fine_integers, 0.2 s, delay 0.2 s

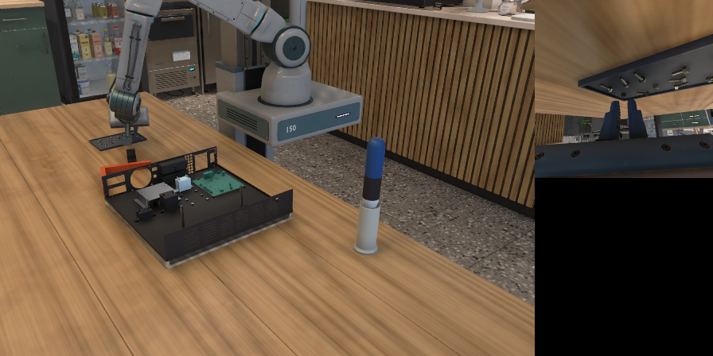R -256 -360 789, -72 31 -62, -40 -92 1, 10. Base. Camera 1146 -868 1304, -72 54 -43, 59 81 0
-25637,-35979,78909,-26216,5507,12791,1000,0,0,0

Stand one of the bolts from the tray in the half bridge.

-25822,-36019,77705,-26067,5701,12692,998,-4,-1,3
